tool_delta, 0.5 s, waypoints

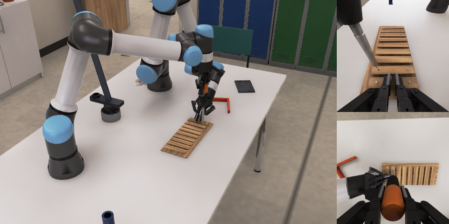R 149 792 1500, 2 100 0, -47 1 -88, 33. L 136 973 1554, -36 64 -67, -88 0 47, 8. Camera 1013, -1 52 85, 100 2 0

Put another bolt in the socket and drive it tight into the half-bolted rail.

R499500510500500500482 L496500504500499500501
